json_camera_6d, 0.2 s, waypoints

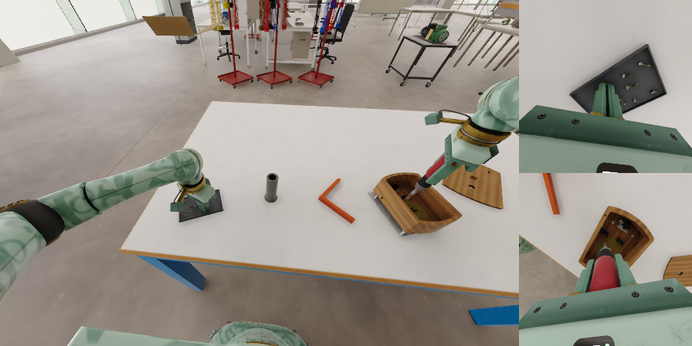R 469 5 466, 1 67 74, 58 -61 54, 35. L -192 118 602, 0 67 74, -87 -36 33, 2. Base. Head 6 48. Camera 1300, 0 -67 -74
{"right": {"position": [0.469, 0.005, 0.466], "rotation": [-0.816, -0.425, 0.393, 0.579, -0.608, 0.543], "gripper": 0.035}, "left": {"position": [-0.192, 0.118, 0.602], "rotation": [-0.487, 0.647, -0.586, -0.873, -0.360, 0.328], "gripper": 0.002}, "base": [0.000, 0.000, 0.000], "head": [0.096, 0.833]}

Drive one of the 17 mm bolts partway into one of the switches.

{"right": {"position": [0.475, 0.006, 0.468], "rotation": [-0.815, -0.440, 0.376, 0.578, -0.590, 0.564], "gripper": 0.025}, "left": {"position": [-0.192, 0.118, 0.603], "rotation": [-0.487, 0.647, -0.586, -0.873, -0.361, 0.327], "gripper": 0.005}, "base": [0.000, 0.000, 0.000], "head": [0.096, 0.833]}
